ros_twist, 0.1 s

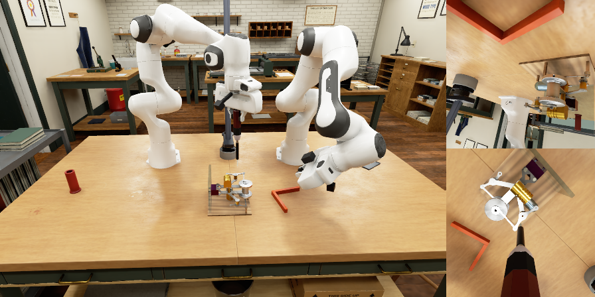R 386 17 366, -1 1 -100, -71 -71 0, 29. L 505 242 191, -53 -58 -62, 81 -55 -19, 14. Camera 1300 -54 674, -90 2 -43, 2 100 -1

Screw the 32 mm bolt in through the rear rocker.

right_twist: {linear: {x: -0.005, y: -0.009, z: -0.069}, angular: {x: 0.00, y: 0.00, z: 0.00}}
right_gripper: {position: 0.000}
left_twist: {linear: {x: 0.056, y: 0.111, z: 0.033}, angular: {x: 0.53, y: -0.43, z: -0.06}}
left_gripper: {position: 0.014}
